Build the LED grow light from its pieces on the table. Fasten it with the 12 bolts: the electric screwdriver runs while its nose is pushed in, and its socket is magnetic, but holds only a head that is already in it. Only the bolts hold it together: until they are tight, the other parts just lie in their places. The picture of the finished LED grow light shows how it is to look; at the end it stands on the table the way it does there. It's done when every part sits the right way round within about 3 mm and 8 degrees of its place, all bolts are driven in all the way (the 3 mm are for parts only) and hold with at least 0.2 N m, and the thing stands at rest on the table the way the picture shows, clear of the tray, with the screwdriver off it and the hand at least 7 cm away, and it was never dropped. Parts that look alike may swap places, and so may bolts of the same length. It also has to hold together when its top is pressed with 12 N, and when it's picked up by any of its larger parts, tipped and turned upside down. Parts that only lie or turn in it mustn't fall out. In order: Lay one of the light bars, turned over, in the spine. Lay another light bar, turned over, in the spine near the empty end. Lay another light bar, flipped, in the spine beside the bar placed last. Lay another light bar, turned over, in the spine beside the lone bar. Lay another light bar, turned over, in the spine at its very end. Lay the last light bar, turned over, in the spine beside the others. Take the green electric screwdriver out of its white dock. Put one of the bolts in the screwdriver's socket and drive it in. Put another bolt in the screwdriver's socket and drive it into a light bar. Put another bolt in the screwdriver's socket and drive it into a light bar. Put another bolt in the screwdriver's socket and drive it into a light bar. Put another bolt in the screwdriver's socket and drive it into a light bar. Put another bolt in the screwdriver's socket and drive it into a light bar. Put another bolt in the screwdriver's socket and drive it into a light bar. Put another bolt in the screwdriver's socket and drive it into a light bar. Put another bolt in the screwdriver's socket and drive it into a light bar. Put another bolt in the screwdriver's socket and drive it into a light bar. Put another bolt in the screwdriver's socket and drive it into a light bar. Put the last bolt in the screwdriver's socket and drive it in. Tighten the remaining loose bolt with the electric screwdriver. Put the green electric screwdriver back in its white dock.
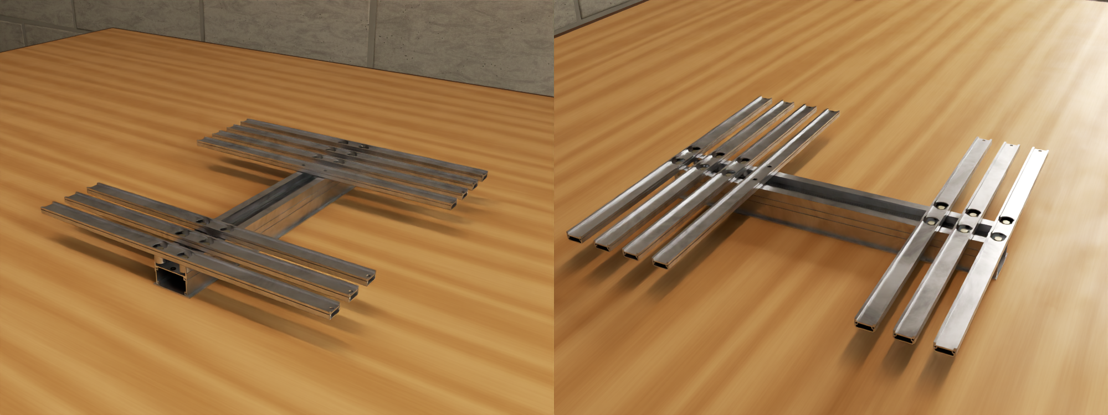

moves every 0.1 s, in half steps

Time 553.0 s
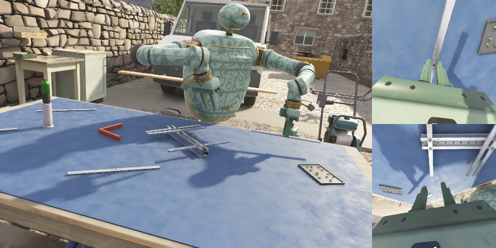C518 R532566517538590521433511573034e454523548 L620596536494600494487493401014e655529604

R542444542519472428500 L435434493463492542500
R543442539519474426500e481508518 L424436491455490550500
R542442537516478425500 L420436492451492556500
R538442537512482425500 L420436492451492557500
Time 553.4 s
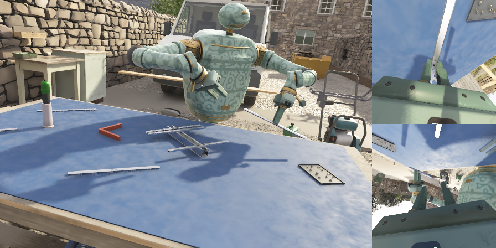C518 R542553526574551544434543562034e450525551 L603580535459582460503457410014e665537615

R535442536509486424500 L422436494452492559500
R531446531509490430500 L423432495452494559500
R525454525507494441500 L426432498452496559500e485592544
R515470518504498460500 L434438500458496553500
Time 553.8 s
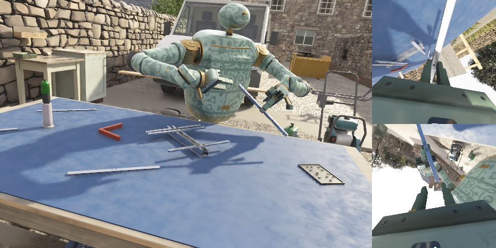C518 R547544531585514551453564561034e449530553 L589567534437547438526438426014e665555626

R508484510502500478500 L446448499465496543500
L466466500477498530500
L483484500487500516500
L494494500494500507500
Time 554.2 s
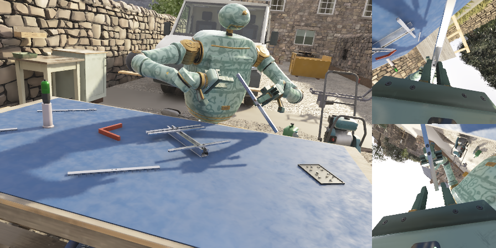C518 R548542532586505551460568561034e449531553 L582560534430520431542433438014e660566629

hold
hold
hold
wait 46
R501498504501496497500
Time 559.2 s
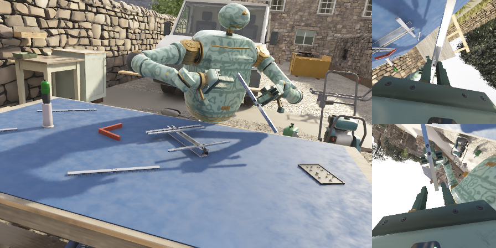C518 R548542532586505551460568561034e449531553 L582560534430519431542433439014e659567630

R505496509504492494500
R514492518509484486500e521512483
R522488528515476479500
R530486538517474476500
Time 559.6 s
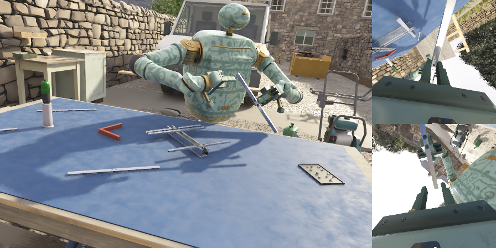C518 R551541536580493560459568561034e454534549 L581560534430519431542433439014e659567630

R533486541515476477500
R533486541511484483500
R531488535505492492500
R526490529
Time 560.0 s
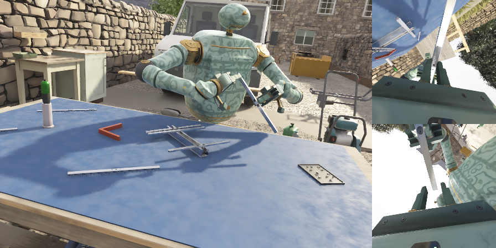C518 R558538544570479568460568562034e461540546 L582560534430519431542433439014e659567630

R522492524
R515496518
R509496512
R504498505
